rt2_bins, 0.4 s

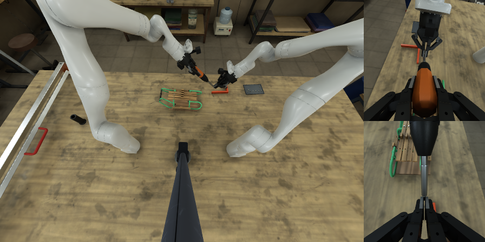R 478 -222 130, 0 57 -82, 100 0 0, 2. L 478 -70 252, -1 -68 -73, -99 -10 11, 33. Camera -101 2 803, 41 1 -91, 3 -100 0

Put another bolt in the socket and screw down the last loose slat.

0 128 128 128 128 128 128 255 129 128 127 132 168 169 186
